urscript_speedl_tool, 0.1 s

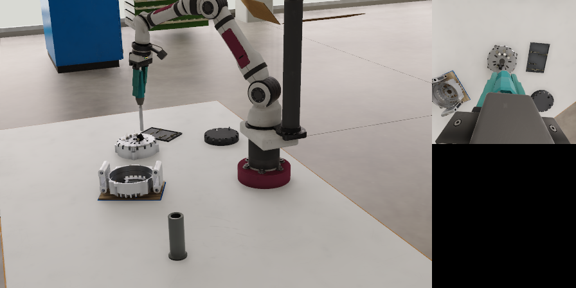R -282 572 1993, -14 99 8, 51 1 86, 31. Camera 1561, -1 36 93, 100 2 0

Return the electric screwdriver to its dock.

speedl(in_tool([0.003, -0.008, -0.007, 0.00, 0.00, 0.00]), a=5)
rq_move(255)
